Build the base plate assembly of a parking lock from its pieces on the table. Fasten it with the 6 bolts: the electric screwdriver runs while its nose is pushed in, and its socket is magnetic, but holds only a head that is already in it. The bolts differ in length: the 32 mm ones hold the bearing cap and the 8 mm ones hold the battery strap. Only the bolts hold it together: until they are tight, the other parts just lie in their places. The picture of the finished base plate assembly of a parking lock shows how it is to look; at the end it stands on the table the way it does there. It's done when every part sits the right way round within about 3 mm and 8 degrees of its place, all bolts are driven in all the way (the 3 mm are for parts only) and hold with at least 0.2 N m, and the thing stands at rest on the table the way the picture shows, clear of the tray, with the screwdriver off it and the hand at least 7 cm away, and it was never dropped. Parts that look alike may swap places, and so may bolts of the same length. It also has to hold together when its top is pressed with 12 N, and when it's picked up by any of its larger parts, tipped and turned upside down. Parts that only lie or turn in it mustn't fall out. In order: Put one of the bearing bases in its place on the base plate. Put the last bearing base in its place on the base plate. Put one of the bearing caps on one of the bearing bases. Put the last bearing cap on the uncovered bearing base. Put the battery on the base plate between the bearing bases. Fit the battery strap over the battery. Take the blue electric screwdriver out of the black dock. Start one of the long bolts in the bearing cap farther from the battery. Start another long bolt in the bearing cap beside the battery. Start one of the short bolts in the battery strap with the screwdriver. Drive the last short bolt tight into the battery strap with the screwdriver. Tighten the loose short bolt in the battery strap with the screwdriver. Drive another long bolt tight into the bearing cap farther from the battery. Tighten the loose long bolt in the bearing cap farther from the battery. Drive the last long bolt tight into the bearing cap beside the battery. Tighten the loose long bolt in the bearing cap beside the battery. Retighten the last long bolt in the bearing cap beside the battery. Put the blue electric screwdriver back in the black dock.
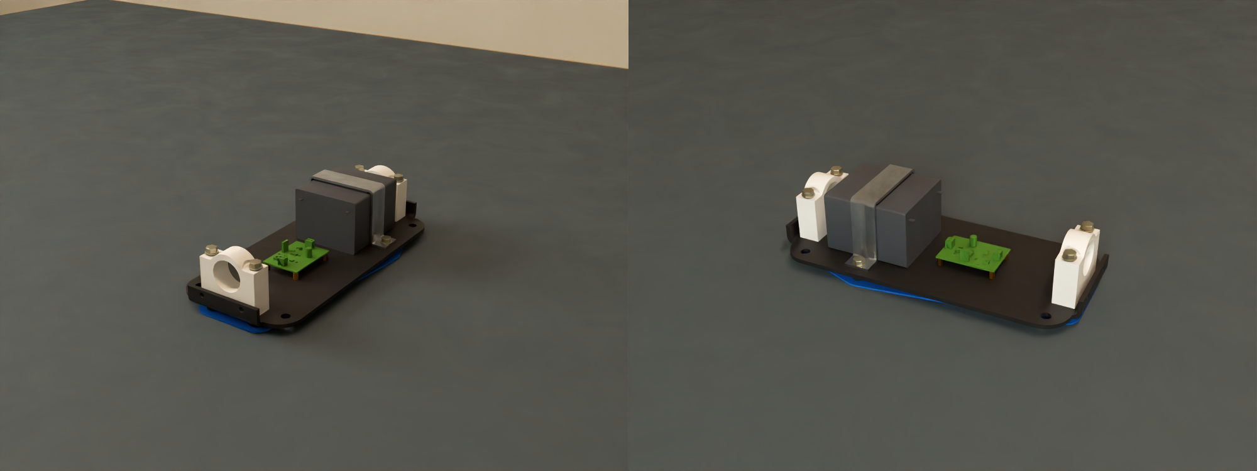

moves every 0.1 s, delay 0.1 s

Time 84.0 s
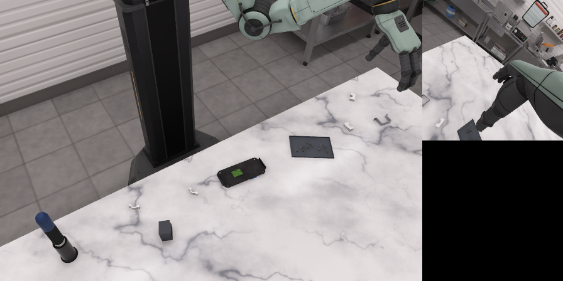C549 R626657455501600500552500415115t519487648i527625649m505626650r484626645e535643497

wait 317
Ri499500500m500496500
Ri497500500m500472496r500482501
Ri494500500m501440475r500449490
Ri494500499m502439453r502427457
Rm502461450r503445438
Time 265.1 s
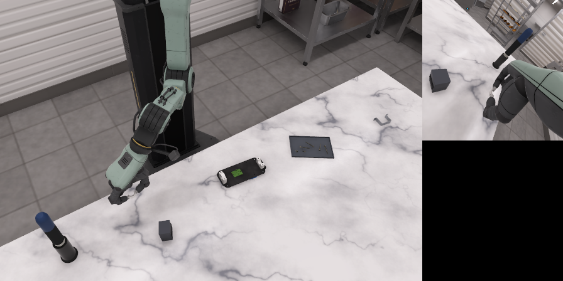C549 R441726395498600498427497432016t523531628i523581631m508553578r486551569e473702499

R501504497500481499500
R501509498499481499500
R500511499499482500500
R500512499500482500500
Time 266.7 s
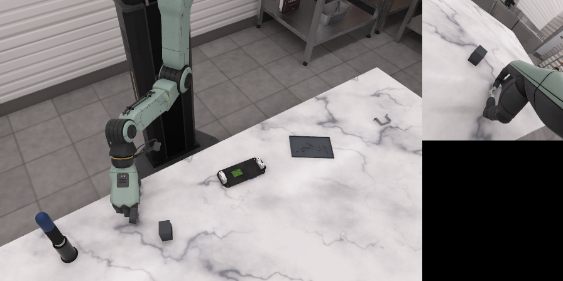C549 R441744392500600497502497400016t523531628i523581630m508553578r486551569e470702501

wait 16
R500502501500501497500
R500505501501502494500
R499506501501502495500
R499506500
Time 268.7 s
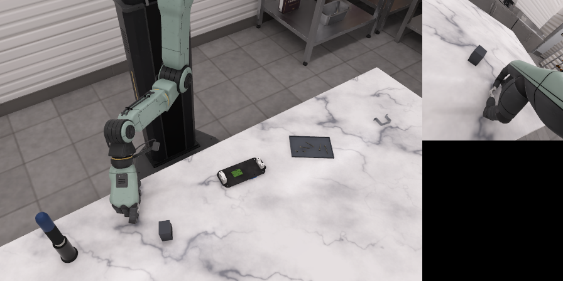C549 R442745393505600498501498400016t523531628i523581630m508553578r486551569e469702501

R500504500
hold
hold
hold
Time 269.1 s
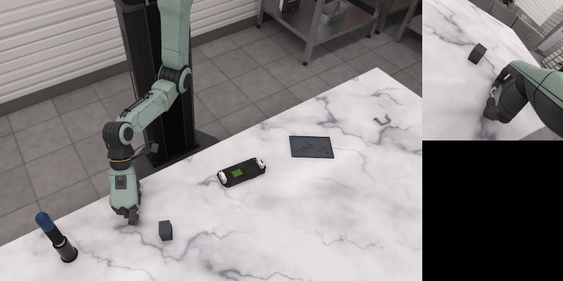C549 R441746393507600498500498400016t523531628i523581630m508553578r486551569e469702501

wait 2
R500500500t500502500
Rt500501500i500498500
Rt500500499i500501500
Rt500500499
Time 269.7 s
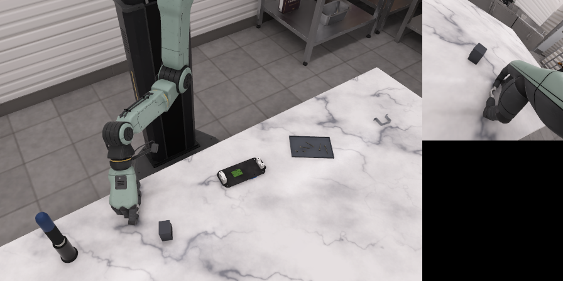C549 R441746393506600498500498400017t523531629i523581630m508553578r486551569e469702501

Rt500499500
Rt500498500i500501499
Rt500497500i500502500
Rt500493502i499506500m500500502r500499502
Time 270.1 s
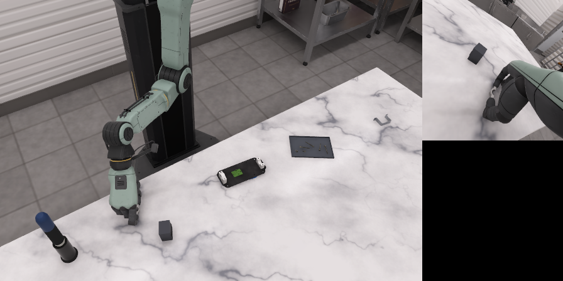C549 R441746393506600498500498400019t522530628i523583630m508553578r486551569e469702501

Rt500495500m500499506r500498506
Rm500500507r501498507
Rm500500507r501499507
Rm500500506r500500505
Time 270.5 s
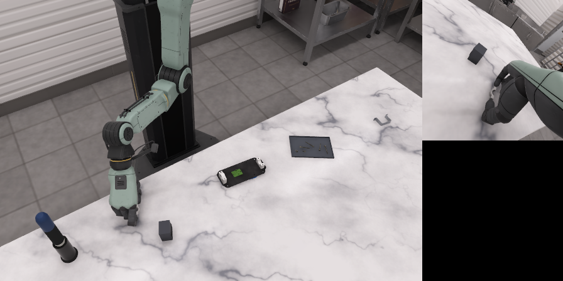C549 R441746393506600498500498400027t522524628i522588630m508552584r486548575e469702501

Rr500500503
hold
Rm500500501r500500501
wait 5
R500496500
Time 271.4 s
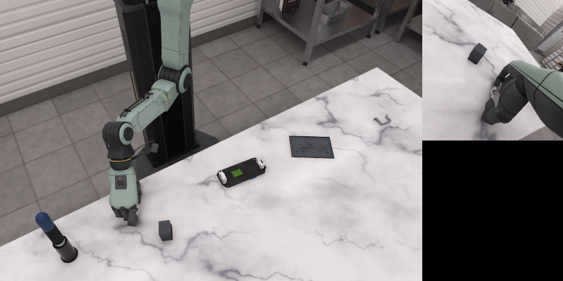C549 R441746393506600498500498400027t522524628i522589630m508552589r486548580e469702501

R500488501
R501482501500500503500
R502481501500500509500
R503483501500500515500
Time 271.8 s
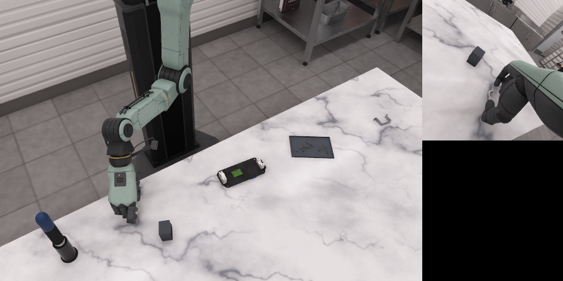C549 R441742393505600498500498400027t522524628i522589630m508552589r486548580e469702501

R504485500499499517500
R504487499499499517500
R504488500500499517500
R503490500500500513500
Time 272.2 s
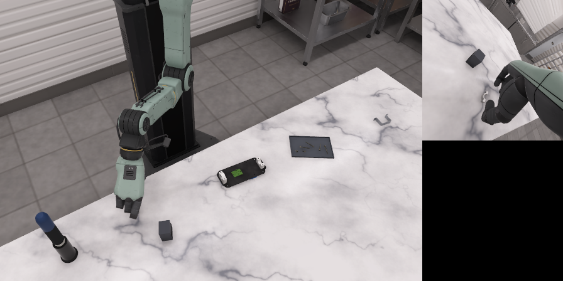C549 R442735393481598497501497400027t522524628i522589630m508552589r486548580e472703504

R501496500500500506500
R500499500
hold
hold
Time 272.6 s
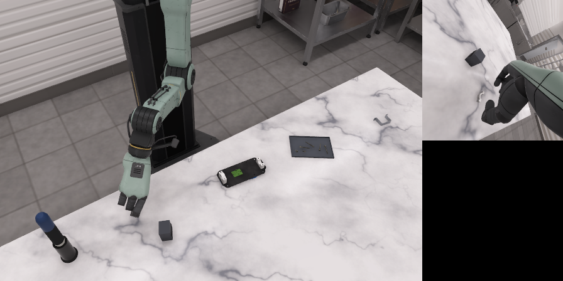C549 R442732393469595497502498400027t522524628i522589630m508552589r486548580e473703504

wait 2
Rt500500501i500500501
Rt500497507i499505509
Rt500486517i497518518
Rt499473519i497530517
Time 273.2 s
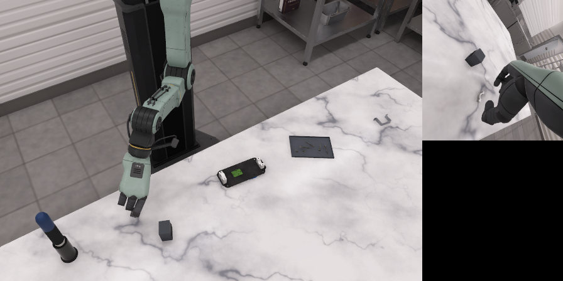C549 R442732393470595497502498400030t522522633i521592637m508552589r486548580e473703504

Rt499470512i499528508
Rt499477502
Rt498489499i501505499
Rt498495499
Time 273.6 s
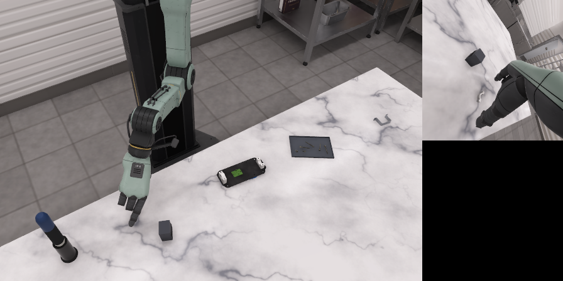C549 R442732393470595497502498400080t521488648i519623649m508552589r486548580e473703504

hold
hold
hold
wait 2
R501498500499500504500t500504501i500496501
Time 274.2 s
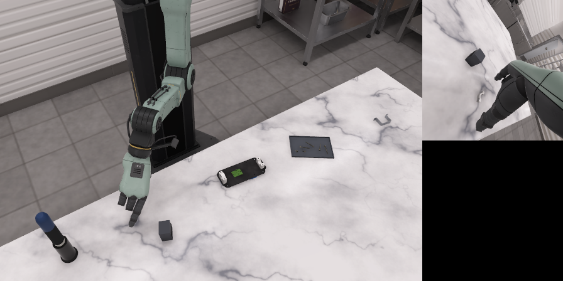C549 R442732393470595497502498400082t520487647i520625648m508552589r486548580e473703504

R502494500499500511500
R503491500500499515500t500508501i500494501
R504490500500499517500t500507502i500494502
R504490500499500517500t500515503i500485503m500500498r500500497
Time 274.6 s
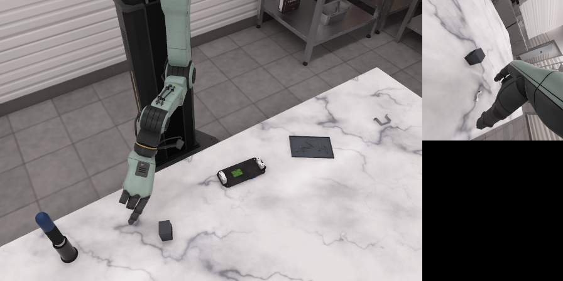C549 R442730393457590496503497400075t520492648i520620650m508552589r486548580e474703506

R504491500499500516500t500527502i501473502m500500496r500500496
R504497501499499516500t500525501i501475501
R504507501499499517500t501528498i502474498m500500496r500500497
R504515500499499516500t501519496i502481496m500500496r500500497
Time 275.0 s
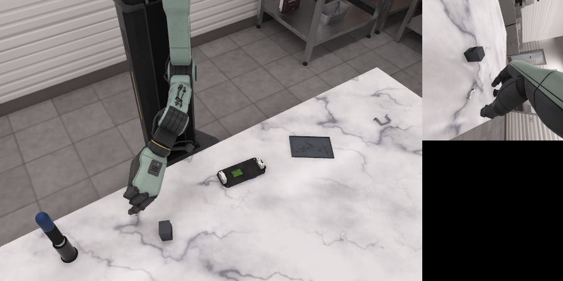C549 R443726393436577495504497400037t520517651i520594653m508552586r486548576e475703508

R503519499500499513500t499490498i498511498m500500503r500500504
R502519500500500509500t499497499i498504499m500500503
R501515500t499494500i498507500
R500510500t500499500i499501500m500500503
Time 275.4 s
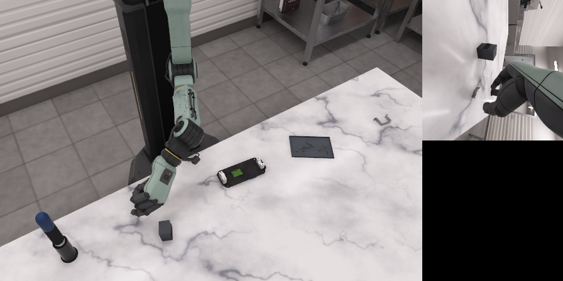C549 R444733393422562495505497400029t519522649i520590650m508552586r487548578e475703511

Rt500493500i500507500
Rt500490500i500510500
Rt500492500
Rt500501500i500499500
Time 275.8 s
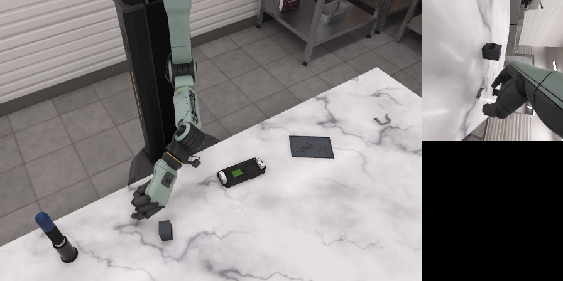C549 R444735393422562495505497400035t519519649i520594650m508552589r486548579e475703511

Rt500502500i500497500
Rt500504500
Rt500504500i500498500
Rt501510499i501491499m500500498r500500498
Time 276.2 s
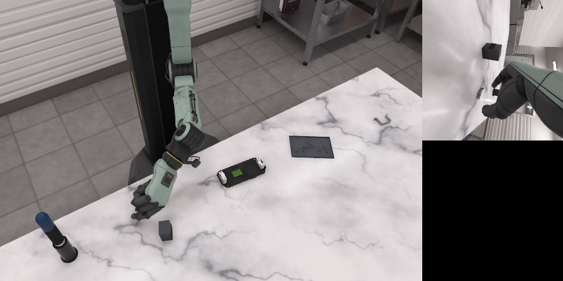C549 R444735393422562495505497400035t519519649i520594650m508552589r486548579e475703511

Rt501518497i502483497m500500496r500500496
Rt502523495i503477495
Rt500494501i499505501m500500503r500500502
Rm500500503r500500504
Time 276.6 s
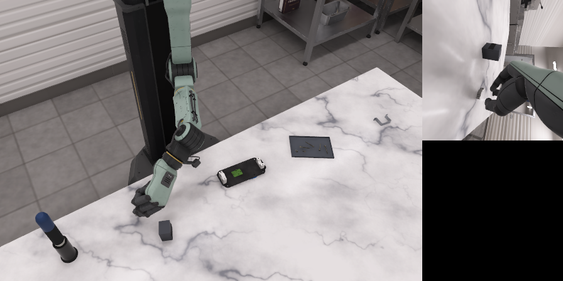C549 R444735393422562495505497400005t521539645i522574647m508552585r486548576e475703511

Rt499484503
Rm500501501
hold
hold
hold
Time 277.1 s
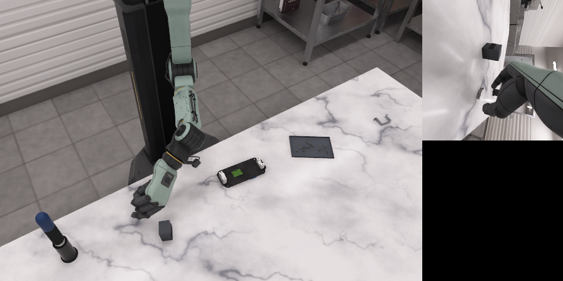C549 R444735393422562495505497400030t520522649i520590650m508553590r486548580e475703511

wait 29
R500503500
R499508500500499500500
R499512500
R499512501
R500510500
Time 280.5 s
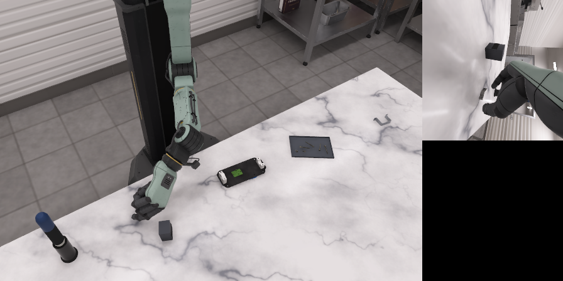C549 R444738393422562494506497400030t520522649i520590650m508553590r486548580e475703511

R500508500
R501505500
hold
R500501500
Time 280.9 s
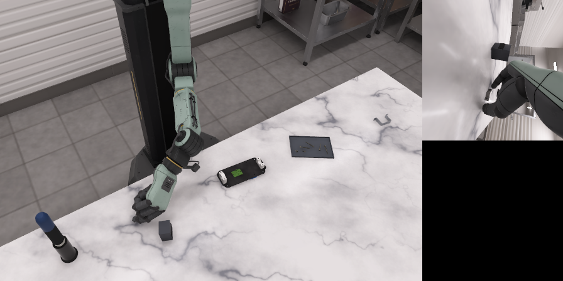C549 R444742393422562494506497400030t519522649i520590650m508553590r486548580e475703512

Rt501504500i500499500
Rt501507500i500495500
Rt501510500i500492500
Rt501512500i501490500
Rt501505500i501490500
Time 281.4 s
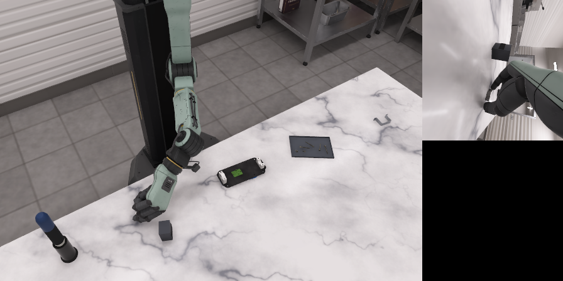C549 R444742393422562494506497400021t519528649i520585650m508553590r486548580e475703512

Rt501505500i500495500
Rt501503499i500497499m500500499r500500499
Rt501507498i500495498m500500496r500500496
hold
